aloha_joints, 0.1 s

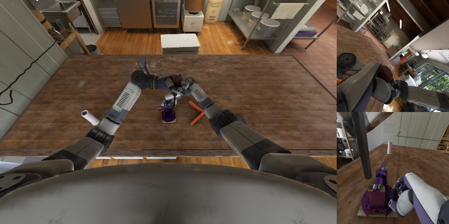R joints 46 3 -33 40 80 -86 -58, 532 7 23, -50 21 -84, 18 97 14, 0, tips 17 41 106, 19 50 107, 7 45 63, -10 43 56, -22 42 51. L joints 33 14 -33 92 111 -68 23, 443 -77 307, -75 -67 -1, -66 75 -1, 0, tips 16 -23 123, 20 -31 117, 7 -42 77, -10 -39 76, -22 -36 73. Torso joints 720. Base. Head 0 58. Camera 119 0 657, 53 0 -85, 0 -100 0
[0.572, 0.241, -0.568, 1.603, 1.934, -1.191, 0.399, 0.00, 0.016, -0.023, 0.123, 0.020, -0.031, 0.117, 0.007, -0.042, 0.077, -0.010, -0.039, 0.076, -0.022, -0.036, 0.073, 0.794, 0.049, -0.584, 0.705, 1.390, -1.507, -1.017, 0.00, 0.017, 0.041, 0.106, 0.019, 0.050, 0.107, 0.007, 0.045, 0.063, -0.010, 0.043, 0.056, -0.022, 0.042, 0.051, 0.720, 0.000, 0.000, 0.000, 0.002, 1.013]

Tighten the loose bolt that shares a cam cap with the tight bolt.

[0.553, 0.241, -0.572, 1.592, 1.929, -1.195, 0.368, 0.00, 0.017, -0.033, 0.122, 0.023, -0.022, 0.110, 0.007, -0.042, 0.073, -0.010, -0.041, 0.066, -0.021, -0.039, 0.059, 0.793, 0.050, -0.584, 0.708, 1.390, -1.507, -1.015, 0.00, 0.020, 0.051, 0.100, 0.022, 0.040, 0.101, 0.007, 0.044, 0.063, -0.010, 0.043, 0.056, -0.021, 0.041, 0.052, 0.720, 0.000, 0.000, 0.000, 0.004, 1.013]
